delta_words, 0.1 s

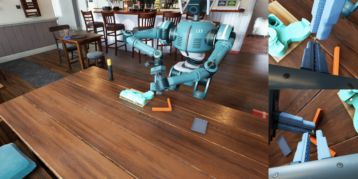R 148 523 949, -6 81 -58, -51 47 72, 14. L 143 547 918, -1 64 77, 100 5 -3, 2. Base. Camera 1443, -1 51 86, 100 3 0

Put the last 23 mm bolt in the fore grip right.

R down 6 near 5 tipaway 0 L right 0 close 1 B500500500
